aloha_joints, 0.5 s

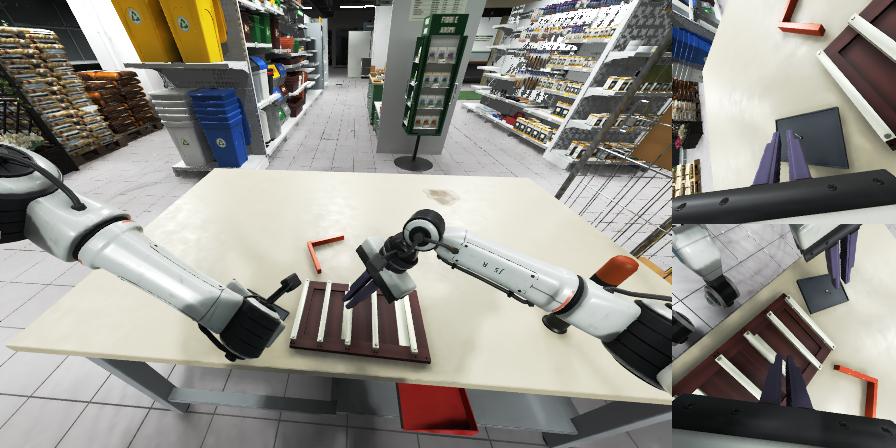R joints 64 29 -71 94 -99 73 -67, 471 -6 62, 1 46 -89, 81 52 28, 7. L joints 102 27 -134 127 -136 89 82, 453 236 58, 58 40 -71, -27 -72 -64, 11. Torso joints 317. Base. Head 4 38. Camera 156 6 539, 79 6 -61, 7 -100 0
[1.772, 0.467, -2.332, 2.213, -2.369, 1.560, 1.433, 0.09, 1.112, 0.507, -1.239, 1.645, -1.722, 1.266, -1.173, 0.06, 0.317, 0.000, 0.000, 0.000, 0.070, 0.662]

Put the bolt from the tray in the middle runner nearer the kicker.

[1.772, 0.489, -2.308, 2.214, -2.352, 1.558, 1.034, 0.09, 0.988, 0.590, -1.148, 1.662, -1.634, 1.132, -0.986, 0.07, 0.317, 0.000, 0.000, 0.000, 0.069, 0.662]
